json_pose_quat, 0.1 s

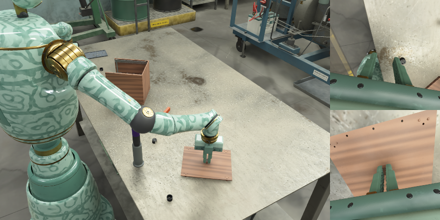R 379 -619 784, 0 0 -100, 55 -84 0, 7. L 429 396 873, -1 0 -100, 72 -69 0, 36. Base. Camera -413 -1080 1711, 60 53 -59, 65 -76 -1
{"right": {"position": [0.379, -0.619, 0.784], "rotation": [0.001, 0.958, 0.285, -0.001], "gripper": 0.007}, "left": {"position": [0.429, 0.396, 0.873], "rotation": [0.001, -0.921, -0.391, 0.003], "gripper": 0.036}, "base": [0.000, 0.000, 0.000]}

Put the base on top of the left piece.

{"right": {"position": [0.379, -0.619, 0.791], "rotation": [0.002, 0.959, 0.285, -0.001], "gripper": 0.000}, "left": {"position": [0.430, 0.396, 0.876]}}
